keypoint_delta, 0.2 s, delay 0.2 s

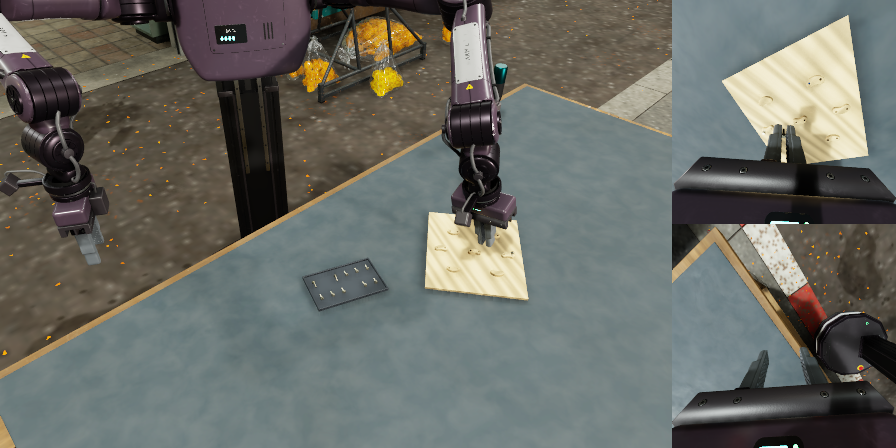R -425 616 687, 0 100 0, -23 0 97, 44. L 298 703 805, 25 96 10, -77 13 62, 6. Base. Camera 772, 0 64 77, 100 1 0

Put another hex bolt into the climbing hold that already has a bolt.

R500500500499501500499500500 L545519490504492529492499532 B500500500
